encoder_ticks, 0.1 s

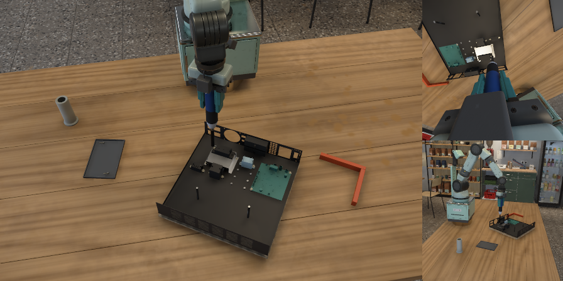R joints 21 23 17 124 -11 36 35, 380 -74 237, -1 1 -100, -53 -85 0, 32. Camera 1050 -164 892, -64 8 -76, 15 99 -2
2292,2306,2244,3454,1926,2454,2452,32

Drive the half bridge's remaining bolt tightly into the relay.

2288,2311,2243,3453,1925,2451,2455,1
